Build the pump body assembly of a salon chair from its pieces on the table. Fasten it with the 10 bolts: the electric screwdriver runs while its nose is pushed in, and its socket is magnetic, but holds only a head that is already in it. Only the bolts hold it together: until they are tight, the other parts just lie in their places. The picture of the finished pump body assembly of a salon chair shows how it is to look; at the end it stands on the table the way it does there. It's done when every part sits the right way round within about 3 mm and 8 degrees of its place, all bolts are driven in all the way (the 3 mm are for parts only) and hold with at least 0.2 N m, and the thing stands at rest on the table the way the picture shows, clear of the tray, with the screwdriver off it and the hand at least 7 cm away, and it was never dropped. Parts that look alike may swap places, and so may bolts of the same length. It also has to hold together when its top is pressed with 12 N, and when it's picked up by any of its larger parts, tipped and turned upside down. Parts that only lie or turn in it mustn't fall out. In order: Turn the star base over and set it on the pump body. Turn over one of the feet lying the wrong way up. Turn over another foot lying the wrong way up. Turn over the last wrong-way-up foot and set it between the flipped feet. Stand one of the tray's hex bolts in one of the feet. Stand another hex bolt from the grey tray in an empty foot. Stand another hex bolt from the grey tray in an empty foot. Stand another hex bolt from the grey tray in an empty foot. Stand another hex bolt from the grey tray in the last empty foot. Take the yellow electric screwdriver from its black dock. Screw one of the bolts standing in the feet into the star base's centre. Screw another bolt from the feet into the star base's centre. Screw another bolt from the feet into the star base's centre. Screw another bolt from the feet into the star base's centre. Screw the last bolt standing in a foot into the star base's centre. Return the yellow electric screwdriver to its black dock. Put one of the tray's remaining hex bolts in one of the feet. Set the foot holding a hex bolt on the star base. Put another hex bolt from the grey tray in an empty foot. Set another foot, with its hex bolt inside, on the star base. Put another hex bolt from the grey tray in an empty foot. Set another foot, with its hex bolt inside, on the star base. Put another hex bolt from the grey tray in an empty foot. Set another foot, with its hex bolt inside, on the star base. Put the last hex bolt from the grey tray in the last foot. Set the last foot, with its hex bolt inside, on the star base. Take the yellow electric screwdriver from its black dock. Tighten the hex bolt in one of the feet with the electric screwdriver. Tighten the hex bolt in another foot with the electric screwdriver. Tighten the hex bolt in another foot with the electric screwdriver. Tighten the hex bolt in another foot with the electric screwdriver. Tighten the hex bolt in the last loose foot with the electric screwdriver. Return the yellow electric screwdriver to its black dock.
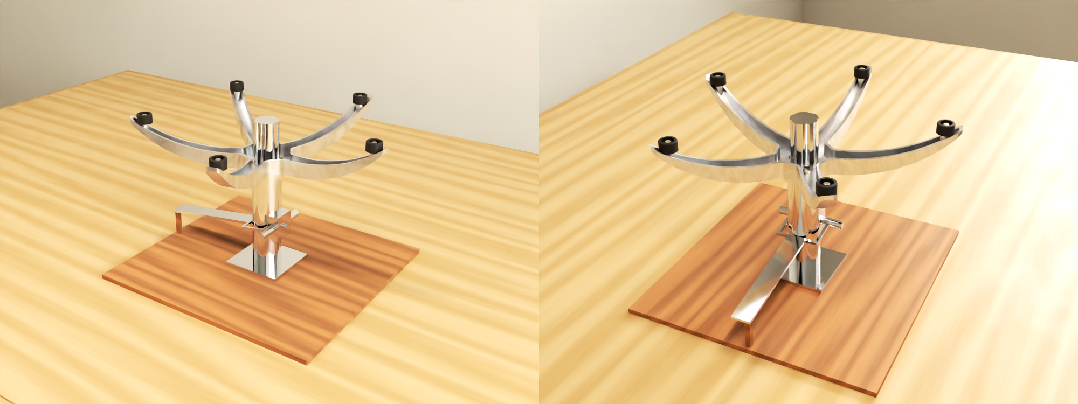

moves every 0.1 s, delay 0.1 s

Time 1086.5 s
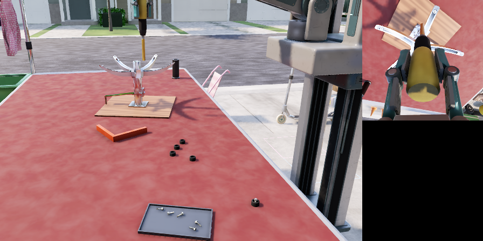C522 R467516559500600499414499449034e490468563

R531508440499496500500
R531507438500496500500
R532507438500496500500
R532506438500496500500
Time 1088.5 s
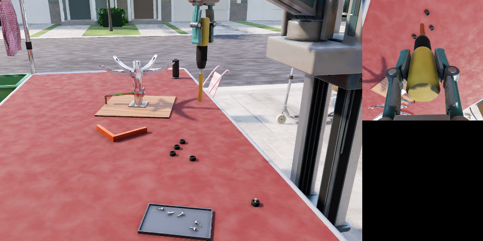C522 R518528460500600499430499429034e535478478

R530522444499496500500
R529525445499496500500
R529527444500496500500
R529528445500496500500
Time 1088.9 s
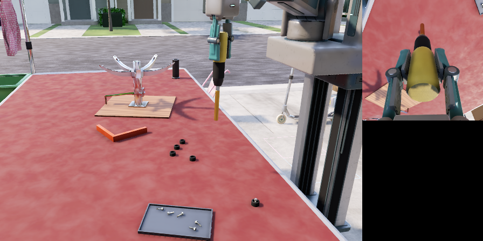C522 R527535442500600499433499426034e542485463

R529528445500496500500
R528528447499496500500
R528528448
R524528450499497499500
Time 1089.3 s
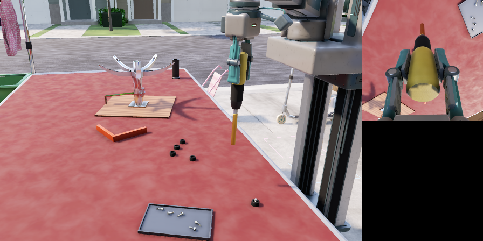C522 R537545425500600499436499423034e550492447

R522528453
R518527458
R518525464500499500500
R513522474
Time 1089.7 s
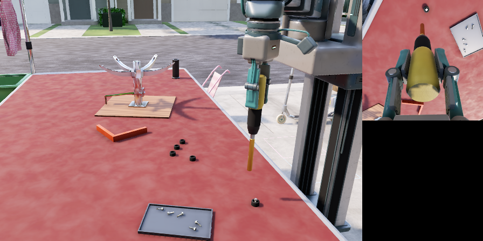C522 R543554411500600499438499422034e555500434

R509519483500499500500
R504512492
hold
R501501499
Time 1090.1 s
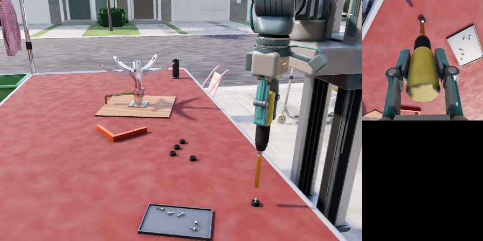C522 R546559407500600499438499421034e556504430

hold
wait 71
R499502500
R499506500
R498510500
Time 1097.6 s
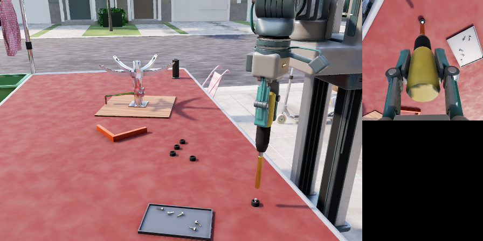C522 R546559407500600499438499421034e556505430

R499513501
R499513501
R499511500
R499508499
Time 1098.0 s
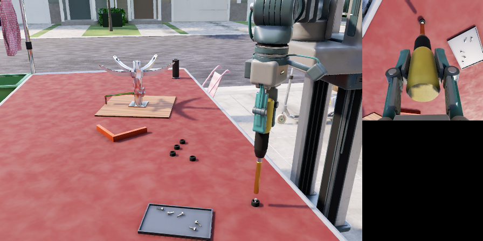C522 R545564407500600499438499421034e556509430

R500505499
R500503500
hold
hold
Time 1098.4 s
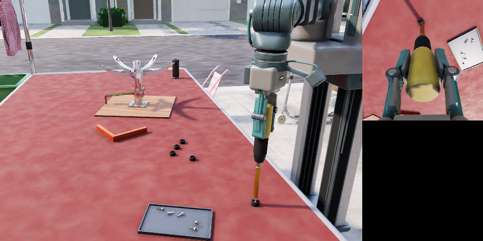C522 R545565407500600499438499421034e556510430

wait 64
R501499500
hold
R502499499
hold
hold
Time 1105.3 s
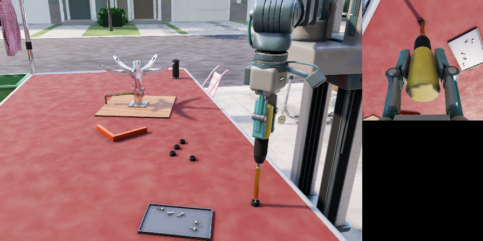C522 R545566407500600499438499421034e556510430

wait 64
R500500501
R500501501
R500502501
R500502500
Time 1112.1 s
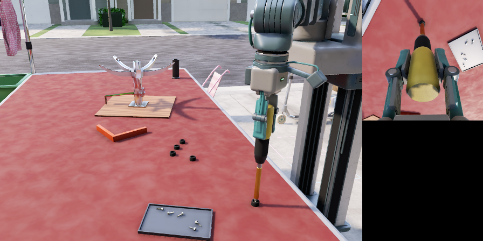C522 R546566407500600499438499421034e556511430

R500502500500491500500
R502501501500476501500
R502501501500461501500
R502501502500453501500
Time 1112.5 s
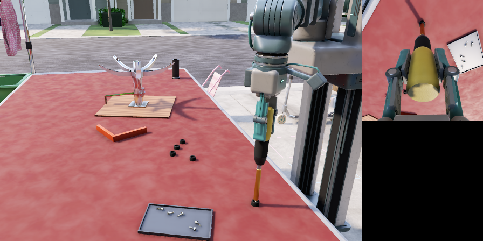C522 R546567407500600499449499414034e557511430

R500501502500449500500
R500501502500448500500
R500500502500448500500
R501500502500448501500
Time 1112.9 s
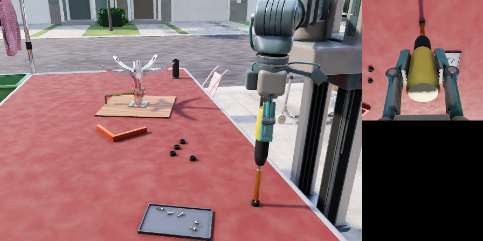C522 R546567407500600499502499400034e557512431

hold
R500500500500495500500
R500500499500525500500
R499500498500543499500
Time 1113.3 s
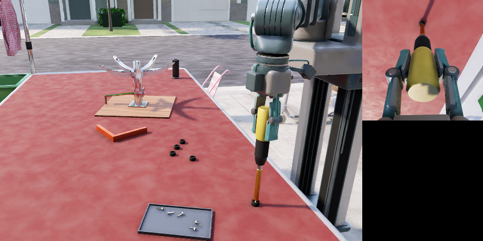C522 R547567408500600499533499406034e557512431

R499500498500550499500
R498500498500552499500
R500500498500552500500
R499500498500552500500
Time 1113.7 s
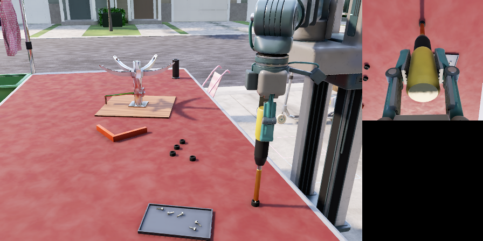C522 R546567407500600499487499401034e557512430

R500500499500544500500
hold
R500500500500514500500
hold
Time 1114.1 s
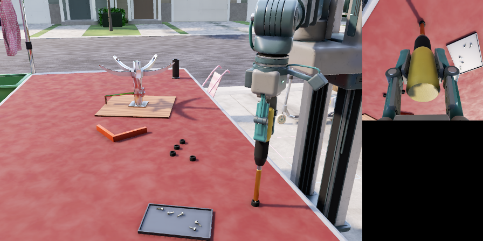C522 R546567407500600498440499420034e557512430

hold
hold
hold
hold
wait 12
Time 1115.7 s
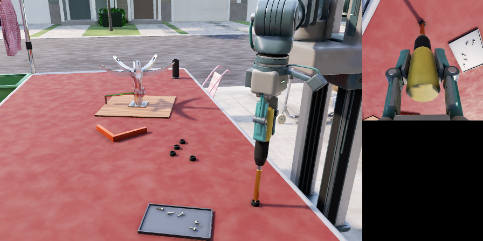C522 R546567407500600499438499421034e557512430

hold
hold
hold
hold
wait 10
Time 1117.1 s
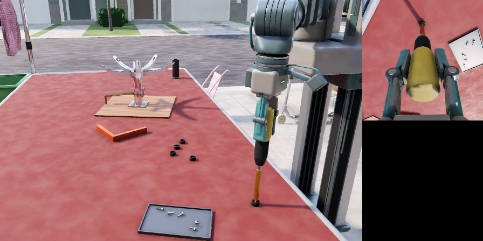C522 R546567407500600499438499421034e557512430

hold
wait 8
R500499500
R500496500
R500492500
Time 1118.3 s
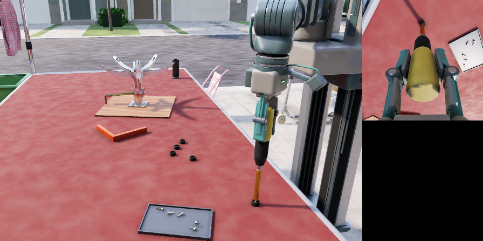C522 R546567407500600499438499421034e557512430

R500486500
R500481500
R500478501
R500479500
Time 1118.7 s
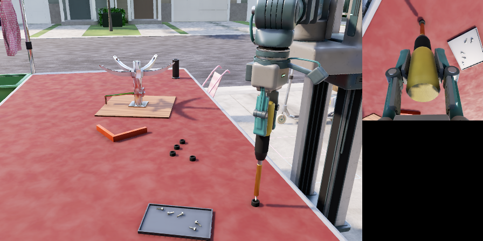C522 R546562407500600499438499421034e557507430

R499483500
R499488500
hold
hold
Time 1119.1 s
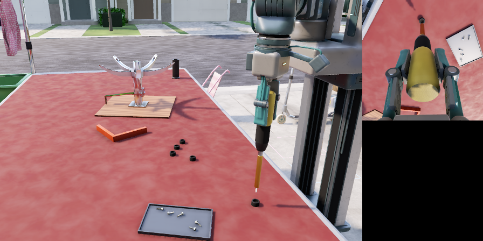C522 R545558407500600499438499421034e557504430

hold
hold
hold
hold
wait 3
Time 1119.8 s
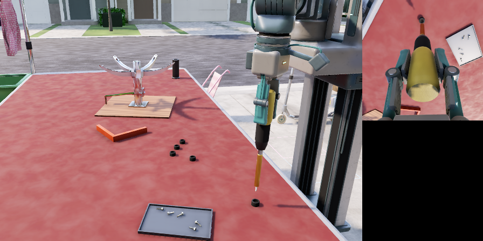C522 R545558407500600499438499421034e556503430

hold
hold
hold
hold
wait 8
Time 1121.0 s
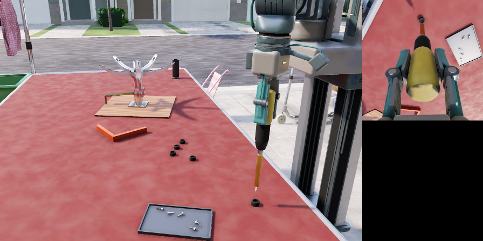C522 R545558407500600499438499421034e556503430

hold
hold
hold
hold
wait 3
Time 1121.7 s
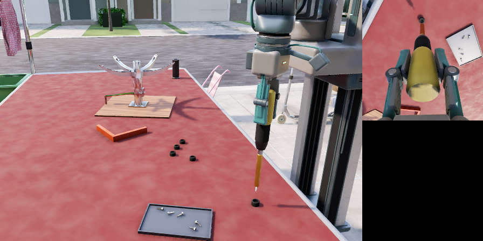C522 R545558407500600499438499421034e556503430

hold
hold
hold
hold
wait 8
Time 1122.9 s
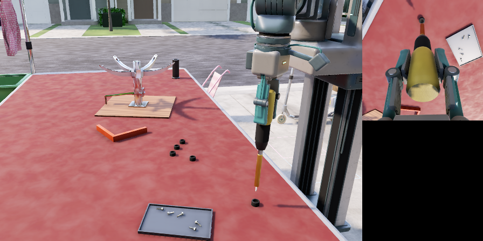C522 R545558407500600499438499421034e556503430

hold
hold
hold
hold
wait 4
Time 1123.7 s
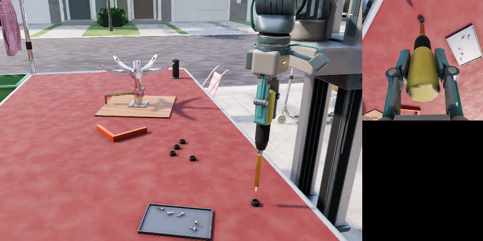C522 R545558407500600499438499421034e556503430

hold
hold
hold
hold
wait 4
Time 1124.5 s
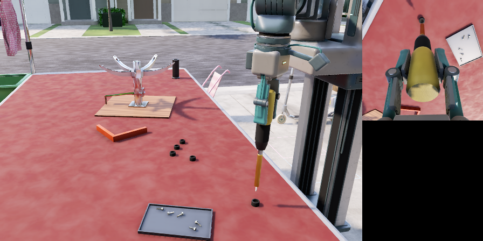C522 R545558407500600499438499421034e556503430

hold
hold
hold
hold
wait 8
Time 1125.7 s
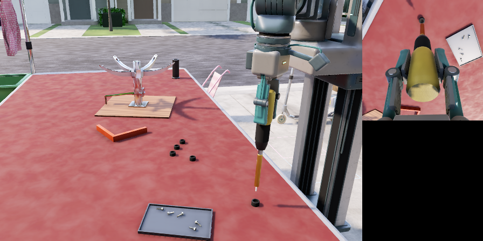C522 R545558407500600499438499421034e556503430

hold
hold
hold
hold
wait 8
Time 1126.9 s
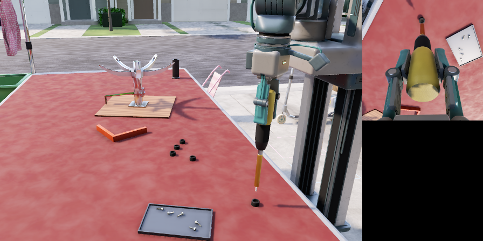C522 R545558407500600499438499421034e556503430

hold
hold
hold
hold
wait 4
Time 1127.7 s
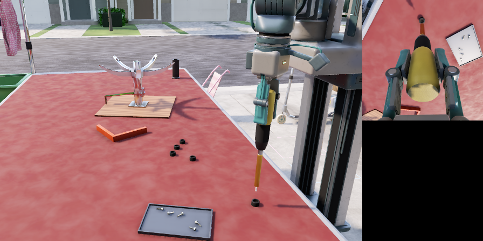C522 R545558407500600499438499421034e556503430

R500498501
R498491505
R496482510500501500500
R489472522500504500500
R482465533500506500500
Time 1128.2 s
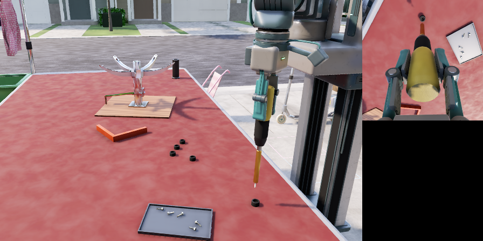C522 R545555408500600499438499422034e556502431

R477461543500508500500
R474459548500509500500
R473459551500511500500
R473460552500512500500
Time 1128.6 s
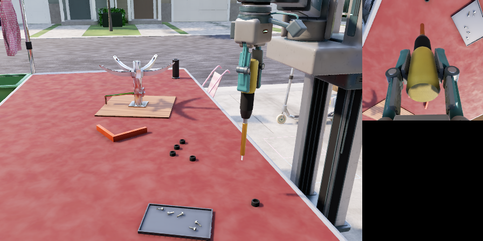C522 R536541423500600498430499428034e549489445

R473461553500514500500
R474461553501515500500
R473462552501516500500
R472464553501516500500
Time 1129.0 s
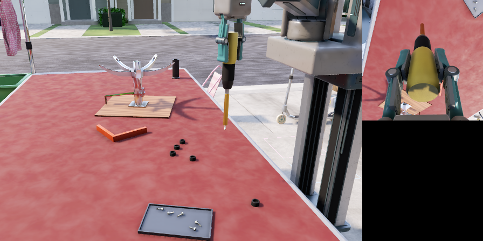C522 R527529440500600498420499440034e542479460

R471466555500517500500
R470468557500517500500
R470471559500518500500
R470473560500519500500
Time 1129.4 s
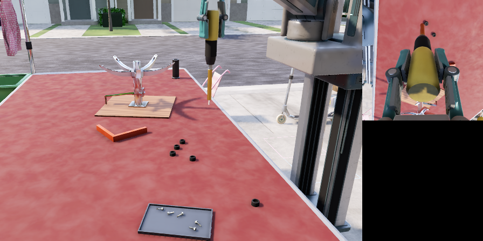C522 R519520455500600498411499454034e536472472

R470477559501520500500
R470480559501520500500
R469485560501520500500
R468489563500520500500
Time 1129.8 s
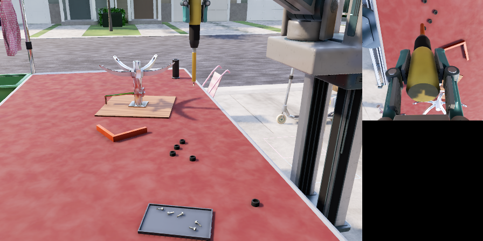C522 R508512476500600498403500477034e526465492

R467493564500520500500
R467496562501520500500
R468498562501520501500
R468499562501520501500
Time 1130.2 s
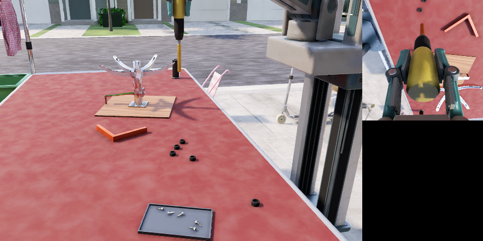C522 R497511496500600498400500499034e517464509

R469499565500520501500
R468500564500520500500
R468500564500520500500
R468501562501519500500
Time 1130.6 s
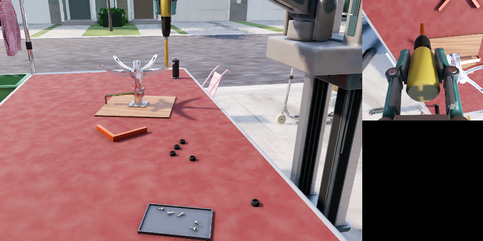C522 R488511514499600498402500518034e511464522

R468500562501519500500
R467500561501518500500
R466500561501517500500
R466501562501516500500
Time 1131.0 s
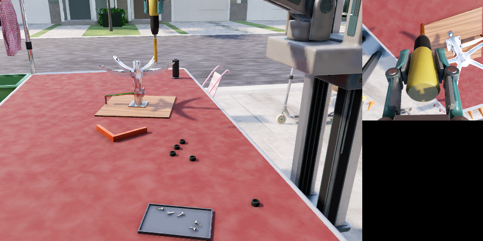C522 R476511536499600499409500540034e499464542

R466501565500516500500
R468501566500515501500
R469502566500514501500
R469502563501513501500
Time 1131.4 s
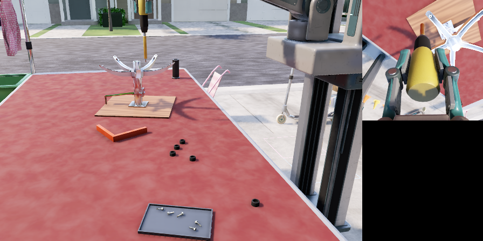C522 R466512554499600498416500554034e491464555

R468503560501512500500
R470504555501510500500
R474505551500508500500
R478505544500506500500
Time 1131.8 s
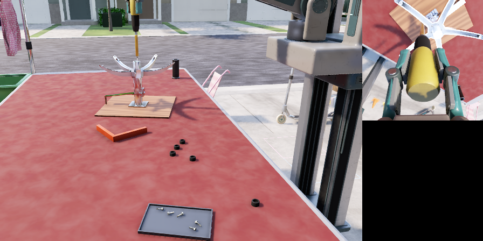C522 R456513572499600499423500564034e482465571

R483506535500504500500
R488508523501503500500
R493507513
hold
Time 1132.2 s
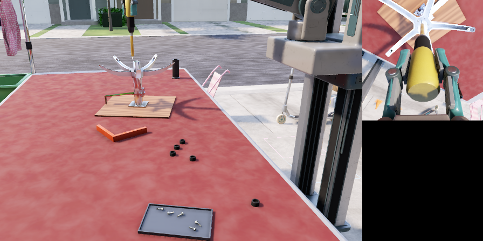C522 R450516583499600499426500568034e475467581

hold
hold
hold
hold
hold
